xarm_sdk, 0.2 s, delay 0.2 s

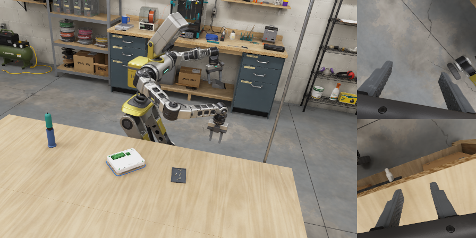R 527 -198 91, -1 0 -100, 100 3 -1, 45. L 381 282 265, 21 0 -98, -72 -67 -15, 77. Base. Camera 733 -1669 1036, -25 83 -49, 94 34 9
right.set_servo_cartesian([527.4, -197.6, 91.4, -179.5, -0.2, 92.0])
right.set_gripper_position(345)
left.set_servo_cartesian([381.4, 281.5, 265.3, -171.0, -8.4, -48.5])
left.set_gripper_position(599)
base.move(0.0, 0.0, 0.0)

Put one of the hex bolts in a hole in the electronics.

right.set_servo_cartesian([526.9, -197.5, 91.9, -179.5, -0.2, 92.0])
left.set_servo_cartesian([380.9, 281.3, 265.4, -171.0, -8.4, -48.5])
base.move(68.7, 0.0, 0.0)
